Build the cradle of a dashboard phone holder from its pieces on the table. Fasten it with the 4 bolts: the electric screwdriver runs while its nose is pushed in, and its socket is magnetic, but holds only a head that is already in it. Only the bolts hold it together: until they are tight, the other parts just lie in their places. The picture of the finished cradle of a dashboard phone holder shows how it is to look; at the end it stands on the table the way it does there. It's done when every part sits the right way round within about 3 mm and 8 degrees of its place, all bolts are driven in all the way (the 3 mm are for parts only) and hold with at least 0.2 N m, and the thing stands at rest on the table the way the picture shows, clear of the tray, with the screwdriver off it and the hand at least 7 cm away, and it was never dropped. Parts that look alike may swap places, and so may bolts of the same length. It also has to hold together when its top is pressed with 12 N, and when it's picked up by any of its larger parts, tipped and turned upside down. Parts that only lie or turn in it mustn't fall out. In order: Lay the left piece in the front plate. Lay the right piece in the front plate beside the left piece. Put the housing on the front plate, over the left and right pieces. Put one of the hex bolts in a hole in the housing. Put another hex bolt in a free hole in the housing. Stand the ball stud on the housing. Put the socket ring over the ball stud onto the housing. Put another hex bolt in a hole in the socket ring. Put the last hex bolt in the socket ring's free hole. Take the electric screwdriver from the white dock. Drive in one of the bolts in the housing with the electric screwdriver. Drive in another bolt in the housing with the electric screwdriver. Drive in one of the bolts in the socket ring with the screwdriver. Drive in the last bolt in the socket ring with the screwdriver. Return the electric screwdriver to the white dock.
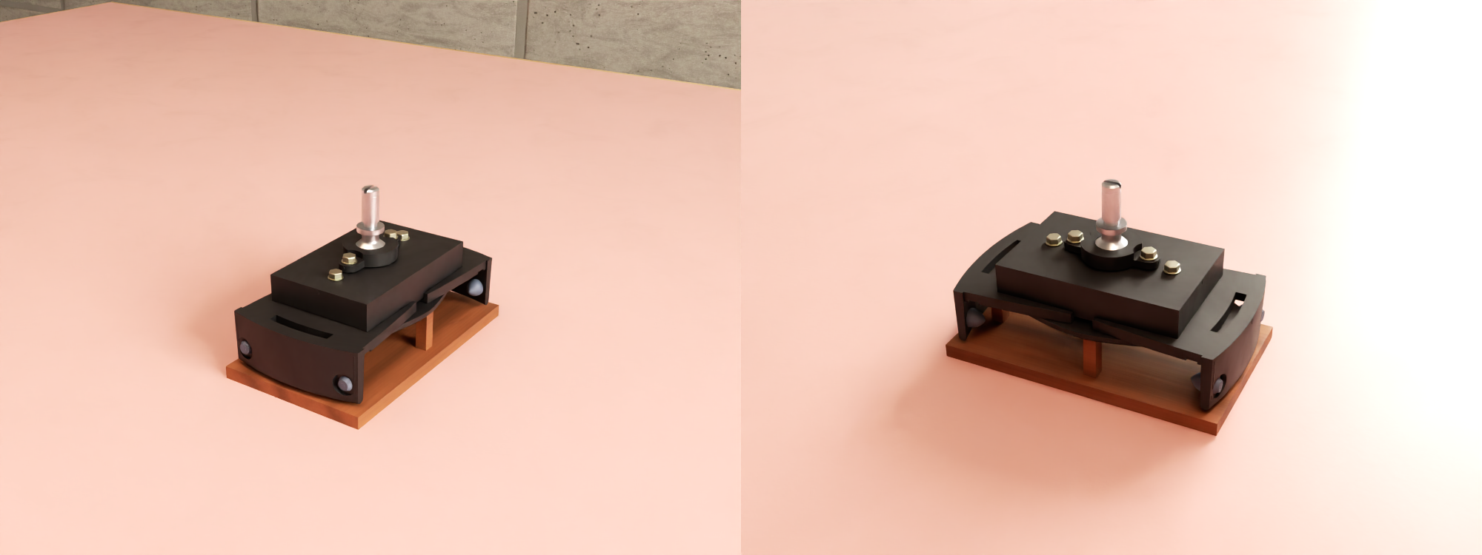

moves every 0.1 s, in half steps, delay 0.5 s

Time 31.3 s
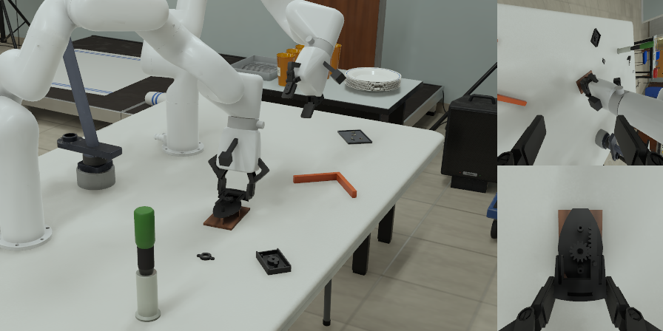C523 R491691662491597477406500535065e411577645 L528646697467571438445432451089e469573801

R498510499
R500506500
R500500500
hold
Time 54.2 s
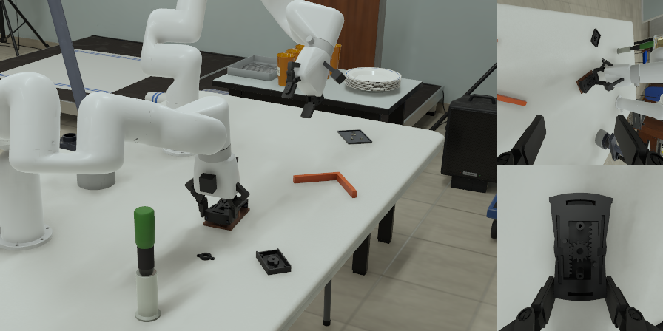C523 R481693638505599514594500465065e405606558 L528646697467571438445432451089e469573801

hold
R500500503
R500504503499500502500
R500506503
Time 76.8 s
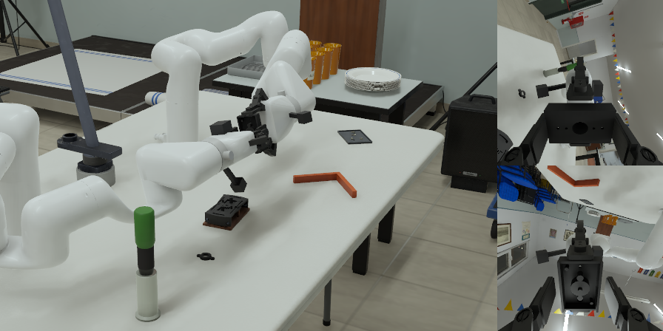C523 R498644641547500588414525545067e378651546 L499644644453501412477403511079e515621795

R470508443452502541500e462334505 L475542502565496482500
R469512440446504546500 L472542500568492479500
R468514439442506548500e480332543 L474544499569490477500
R468512442440508546500 L474546499569490477500
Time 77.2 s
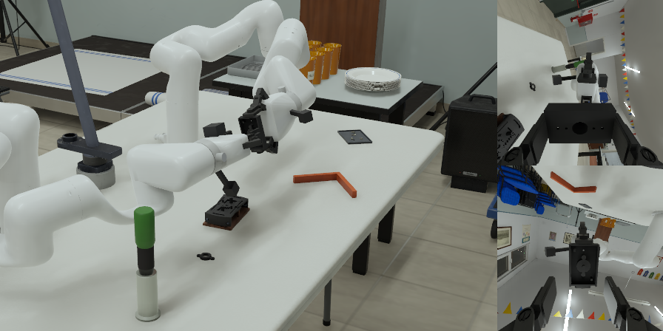C523 R494644633547505588414524544061e371649545 L500647648454514412475403498079e512613797

R469512440441510545500 L476546501569490477500
R468512442443510543500e511378574 L475548505566488477500e358454383
R470512443444510542500 L481542505562486476500
R471510441444512539500 L480536502559486474500
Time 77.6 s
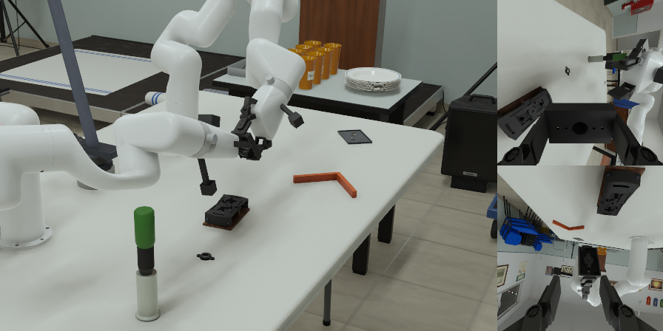C523 R487647620540552576409512540054e361611549 L494657649463561430464421451079e489573778

R472510443445512535500e531420581 L480536502557486472500
R473508448450512531500 L480544502549488476500e559526455
R476504457457510526500 L485548503539490478500e566532453
R483502467466508519500 L493546502524492487500
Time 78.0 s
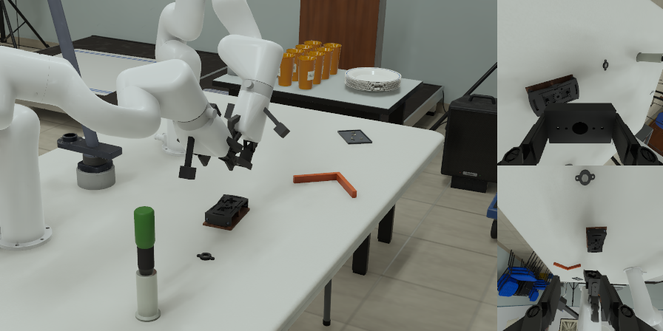C523 R481649608524586545411501545054e362586563 L489666649478590463460457419079e464562755

R490502478477504512500 L496534499512496492500
R496500489489502507500 L500518500
hold
L498500499
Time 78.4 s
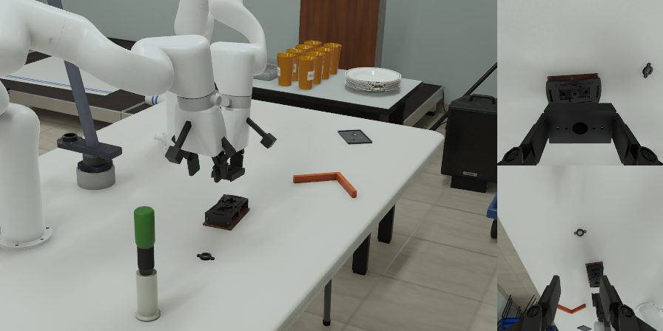C523 R475651598506599511415499552054e367572578 L486675650496600496463495407079e474567747

hold
hold
R500500500
hold
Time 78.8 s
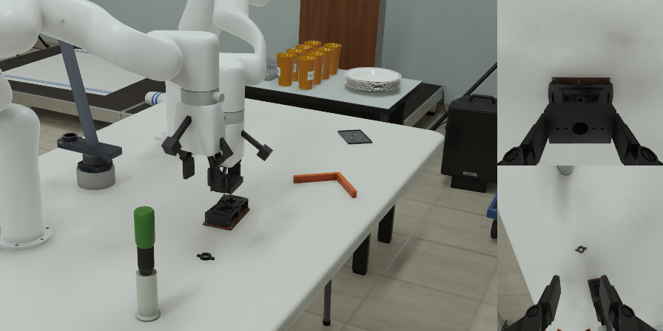C523 R474651595500600501416500554054e370569583 L485679650500600501465501406079e477569743

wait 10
L500510500e518508500
L503524500e534516497
L502536501e542524494
L500538497499502502500e540524492
L500536500e535524493
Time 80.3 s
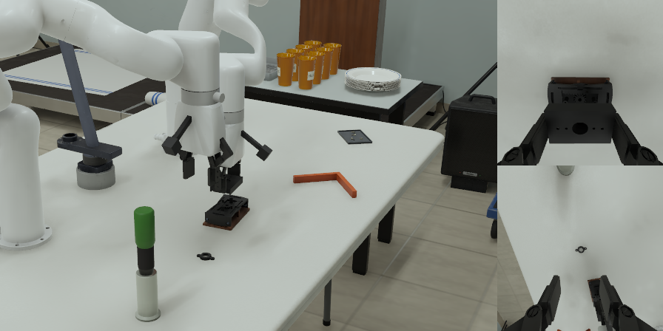C523 R474651595500600501416500554054e370569583 L485679650499600501465501406079e477569743

L502532501
L498520499e517512496
hold
L500500500
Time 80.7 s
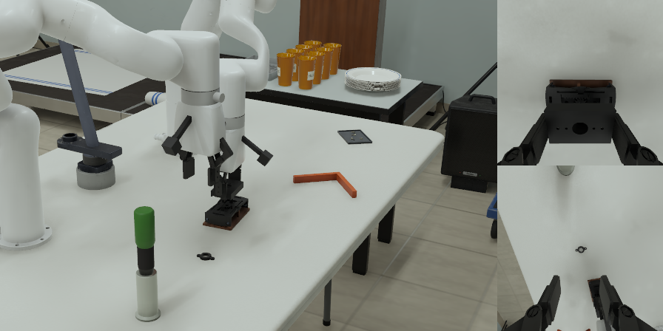C523 R474651595500600501416500554054e370569583 L485684650499600501465501406079e485573742

hold
hold
L500500500
hold
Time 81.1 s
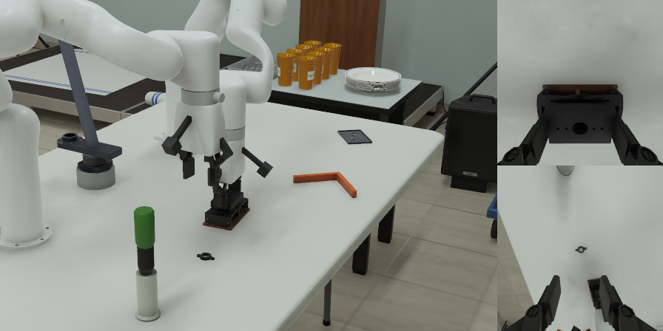C523 R474651595500600501416500554054e370569583 L485690650499600501464500407079e489576741

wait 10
L500500500498500499500
L500502500500500497500
hold
L500502500
L502502501
L500504500
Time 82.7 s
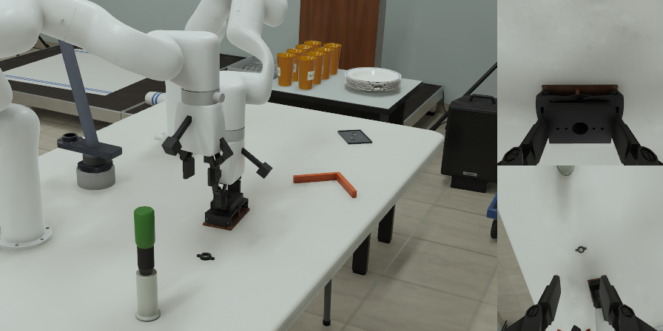C523 R474651595500600501416500554054e370569583 L485690650499600500464500407079e489576741

L499504502
L497502503
L499502502500498500500
L500502500500496500500
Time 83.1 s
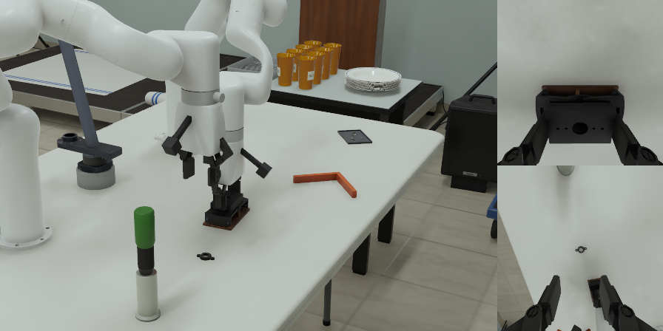C523 R474651595500600501416500554054e370569583 L485690650500600501464501407079e488576741

L503502497
L504504498
L504502501500504500500
L502500501500508500500
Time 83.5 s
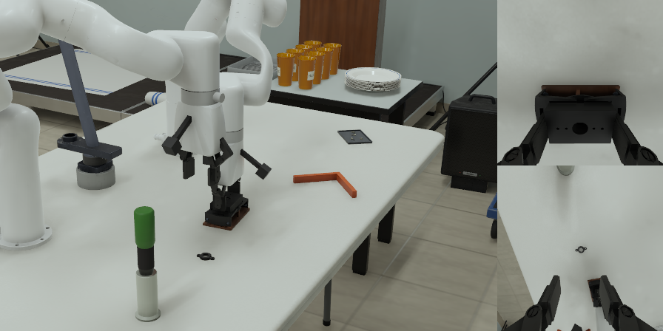C523 R474651595500600501416500554054e370569583 L485691650500600501465501406079e488576741

L497500500
L496502499
L496502499500498500500
L497502500500496500500
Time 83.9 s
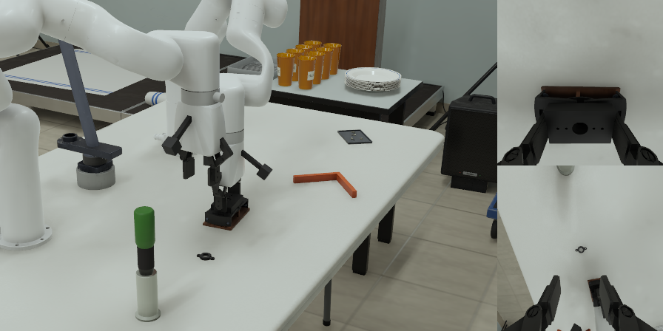C523 R474651595500600501416500554054e370569583 L486691650500600501465501406079e489577740

L501502498
L504502498
L506502500
hold
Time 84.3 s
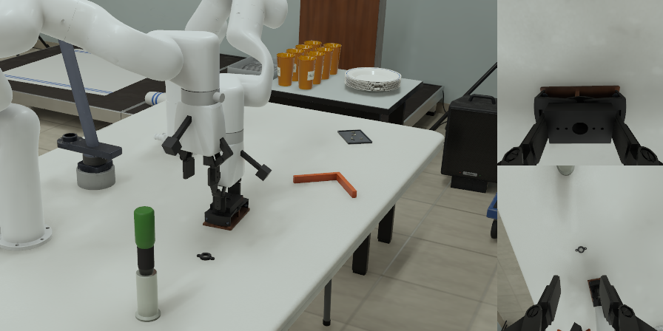C523 R474651595500600501416500554054e370569583 L485691650500600501463501407079e489577740

L499502502
L496502502
hold
L497502500500500500500
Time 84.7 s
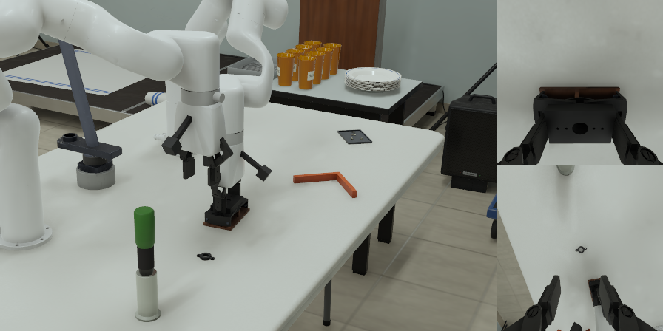C523 R474651595500600501416500554054e370569583 L486692649500600501464501407079e489577740

hold
hold
hold
hold
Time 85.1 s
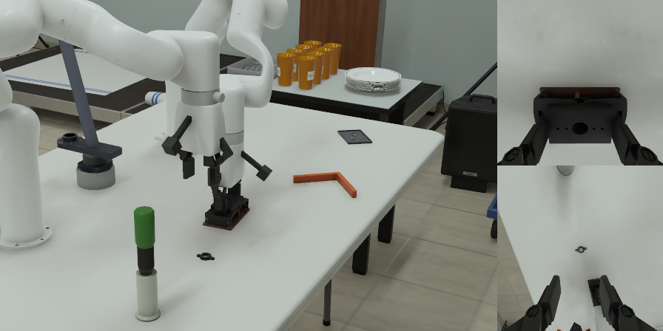C523 R474651595500600501416500554054e370569583 L485692649500600500464500407079e489577740

hold
hold
Le574550523
hold
L507502501
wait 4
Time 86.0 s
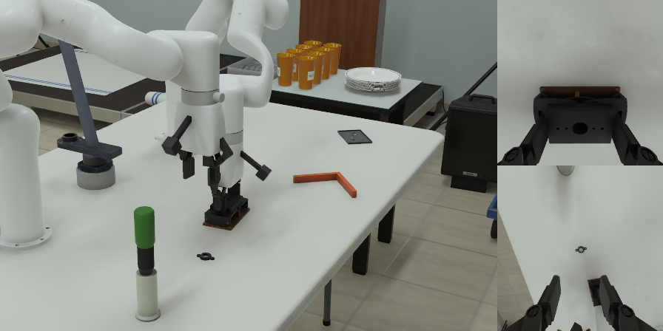C523 R474651595500600501416500554054e370569583 L485692650500600500464500407079e498583744

hold
hold
hold
hold
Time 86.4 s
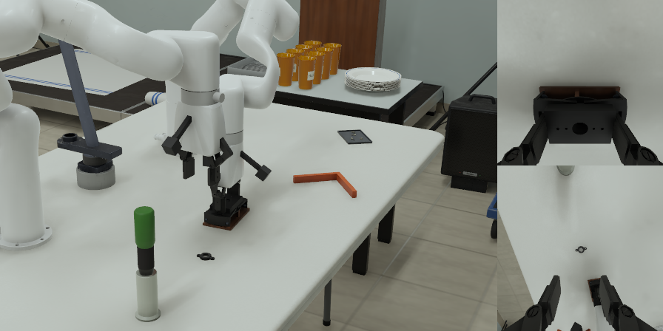C523 R474651595500600501416500554054e370569583 L485692649500600500464500407079e498583743

hold
L503502500
hold
L504500498
hold
hold
hold
L500502500
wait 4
Le507506504
hold
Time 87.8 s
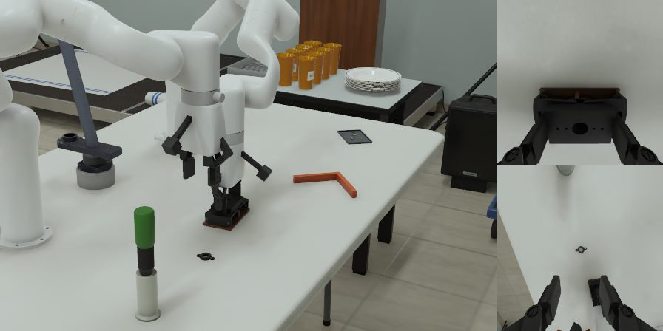C523 R474651595500600501416500554054e370569583 L486692649500600500464500407079e498583743

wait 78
L499500502
hold
hold
hold
hold
hold
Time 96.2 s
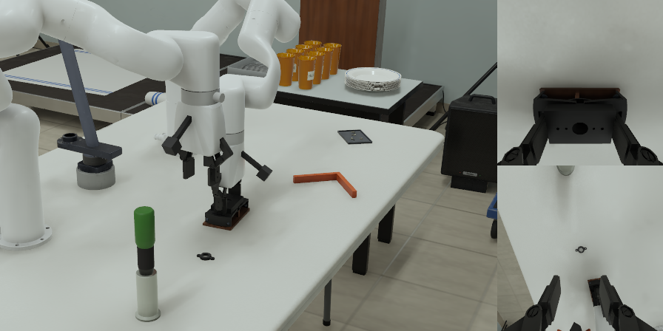C523 R474651595500600501416500554054e370569583 L486692649500600500464500407079e499584744

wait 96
L499502502500500500514
hold
hold
hold
hold
hold
L501496498
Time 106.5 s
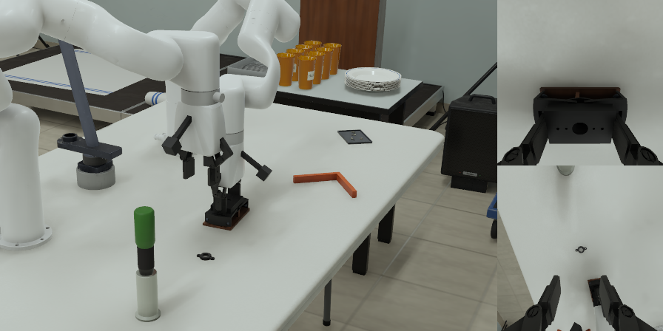C523 R474651595500600501416500554054e370569583 L485692650500600500464500407084e499584744

L500484500
L500466500500500500460
L504450511500494500460
L512446523500486503460
L533462551500468503500
L546486576502452504460e480470570
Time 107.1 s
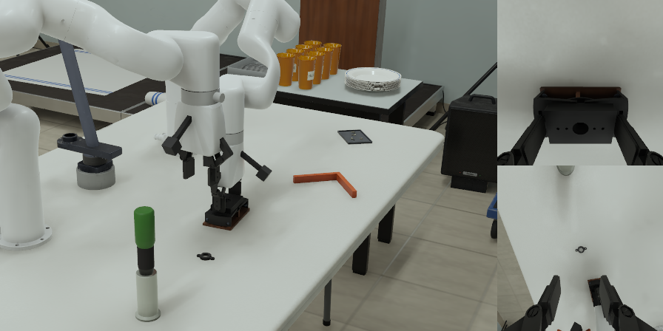C523 R474651595500600501416500554054e370569583 L485692650500600500464500407089e499584744

L559500591503440503460
L565500597502436504460
L565502597502436504460e466476571
L568506602503434505464
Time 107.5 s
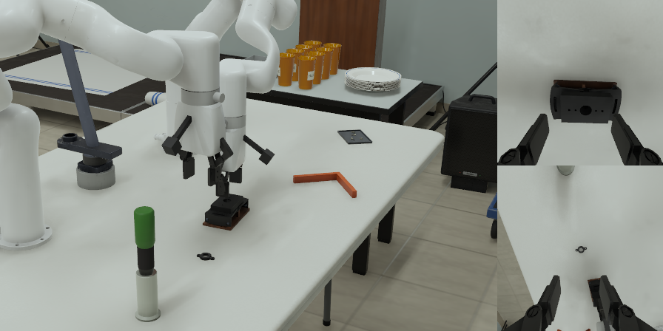C523 R474651595500600501416500554054e370569583 L487682653499600500471499404078e496579749

L562508597505436504500
L567508601503436503500e463488553
L564506601503436503500
L561504601505436504500e467494548
